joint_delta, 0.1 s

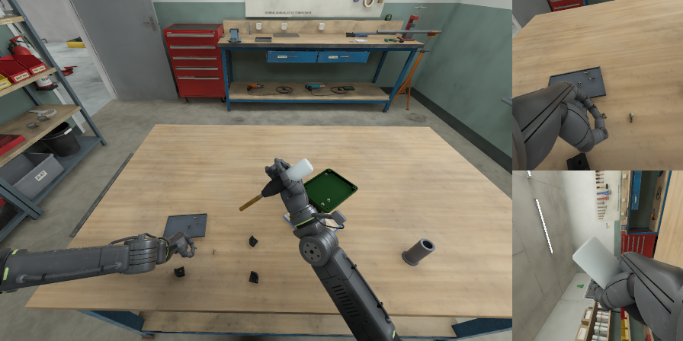R joints 1 16 -26 120 43 7 100, 476 -44 358, 22 67 70, 97 -17 -15, 0, tips 15 45 98, 18 47 105, 4 35 100, -11 43 104, -24 55 92. L joints 64 65 -109 119 18 -41 121, 416 199 47, -4 -49 -87, -92 -32 22, 0, tips 16 -33 90, 16 -45 91, 6 -38 54, -9 -36 48, -19 -35 44. Torso joints 754. Base. Camera 135 2 669, 72 0 -69, 0 -100 0

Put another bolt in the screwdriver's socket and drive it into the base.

R514506417452479552493500t508528476i498470482m500500500r500502501l500499500 L495530501478511644484500t500496498i501503498m500500499r500500500l501501500 B500500500
